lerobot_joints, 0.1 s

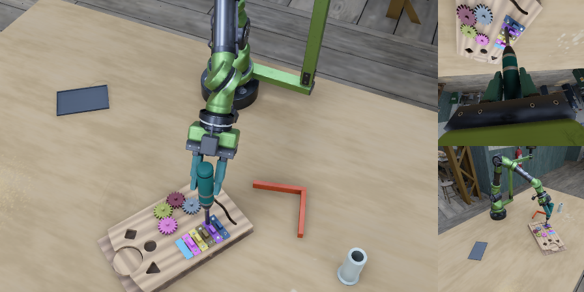R joints -8 10 14 112 -30 31 19, 455 146 197, 56 9 -83, -18 98 -2, 37. Camera 936 397 993, -57 -26 -78, -42 91 0
{"j1.pos": -7.9, "j2.pos": 9.9, "j3.pos": 14.3, "j4.pos": 112.1, "j5.pos": -29.6, "j6.pos": 30.6, "j7.pos": 19.3, "grip.pos": 39}

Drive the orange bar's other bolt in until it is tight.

{"j1.pos": 0.1, "j2.pos": 10.7, "j3.pos": 20.0, "j4.pos": 111.5, "j5.pos": -17.5, "j6.pos": 29.7, "j7.pos": -1.4, "grip.pos": 0}
